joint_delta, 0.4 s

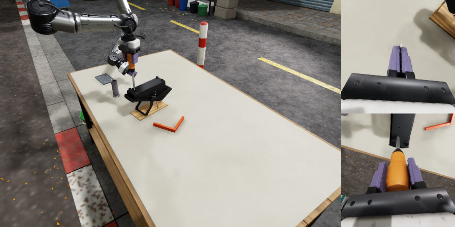R joints 59 39 -80 95 65 -82 -35, 511 -196 348, 0 0 -100, 100 1 0, 37. L joints 14 15 -90 77 -40 -80 117, 312 69 100, 79 21 -57, 26 -97 0, 2. Torso joints 636. Base. Camera 1166 -1004 788, -37 70 -61, 88 47 0

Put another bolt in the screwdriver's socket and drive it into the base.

R499499500498499501499463 L500500500500500500499499
